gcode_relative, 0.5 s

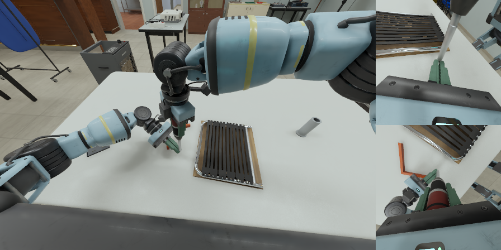R 453 63 207, -3 3 -100, -79 -62 0, 37. L 461 72 49, -43 -77 -47, -87 49 0, 2. Base. Head 5 50. Camera 197 7 532, 64 5 -76, 8 -100 0

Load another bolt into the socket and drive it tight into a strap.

T1 G91 G1 X0.0 Y0.0 Z0.0 A0.0 B0.0 C0.0 S25.1
T2 G91 G1 X0.3 Y0.1 Z-0.6 A0.4 B0.1 C0.0 S16.9
